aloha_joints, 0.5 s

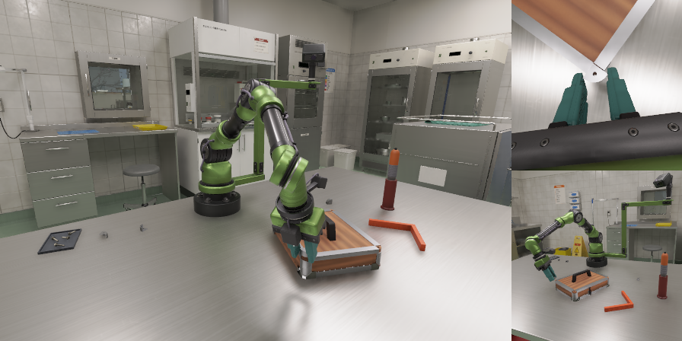R joints 2 51 -26 73 9 97 5, 478 -66 71, -14 40 -91, 94 34 1, 27. Camera 826 -476 386, -76 60 -25, 62 79 1
[0.032, 0.882, -0.446, 1.268, 0.152, 1.700, 0.090, 0.29]

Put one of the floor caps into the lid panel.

[0.030, 0.894, -0.443, 1.282, 0.174, 1.678, 0.098, 0.26]
